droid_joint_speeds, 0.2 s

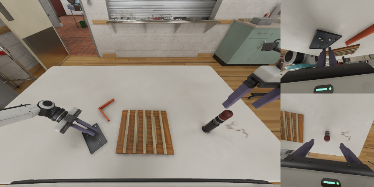R joints 76 81 -58 112 -85 108 -149, 369 -414 275, 0 0 -100, 0 -100 0, 114. L joints 67 68 -105 84 143 -66 60, 345 267 42, -22 -75 -62, 96 -28 0, 12. Torso joints 380. Base. Head 0 48. Camera 149 0 588, 67 0 -74, 0 -100 0

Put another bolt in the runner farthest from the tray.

[0.00, 0.00, 0.00, 0.00, 0.00, 0.00, 0.00, 0.11, -0.08, -0.08, 0.01, -0.10, 0.03, 0.02, -0.07, 0.91, 0.000, 0.000, 0.000, 0.00, 0.00, 0.00]
